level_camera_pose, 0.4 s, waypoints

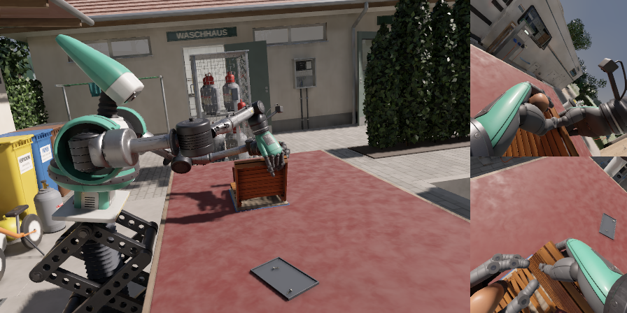R 115 315 1164, -2 88 47, 48 42 -77, 0, tips 27 47 124, 20 69 123, 2 52 127, -13 55 121, -28 103 103. L 135 272 1204, -9 1 -100, -100 2 9, 20, tips 15 -27 125, 21 -63 126, 4 -63 125, -13 -63 121, -28 -65 109. Base. Camera 481, -2 22 97, 100 9 0
R529579541498588547548542423000t500500500i500500500m500500500r500500500l500500500 L534568551491501400400502509020t500500500i500500500m500500500r500500500l500500500 B500500500

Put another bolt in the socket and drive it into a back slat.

R529579542498589546549541423000t496540474i500485497m504481490r501497499 L534568550491499400400500509006t499496500i500500499
